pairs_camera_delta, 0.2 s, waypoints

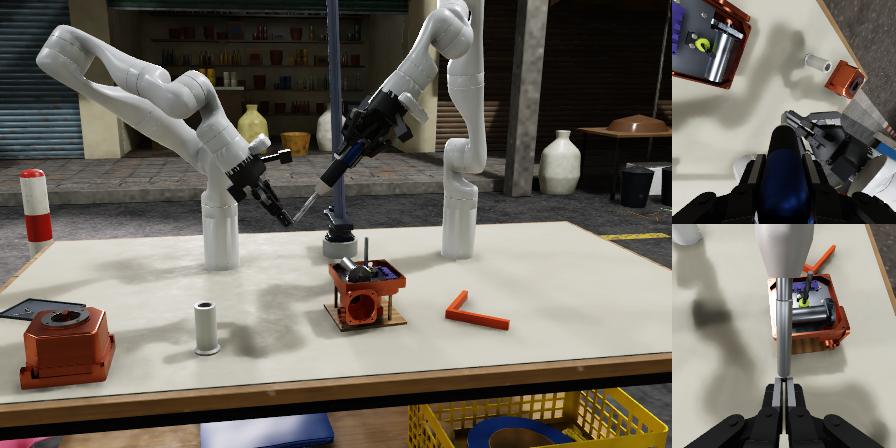R -111 -15 1233, 58 76 30, 16 25 -95, 2. L 28 -146 1221, -64 77 10, -57 -38 -73, 32. Camera 513, 0 -97 -25

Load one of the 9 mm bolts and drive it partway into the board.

R: position x=+0 y=+0 z=+0 grip=-1 | L: position x=-1 y=-1 z=-1 rotation rx=+9.5 ry=-12.1 rz=-1.1 grip=-10
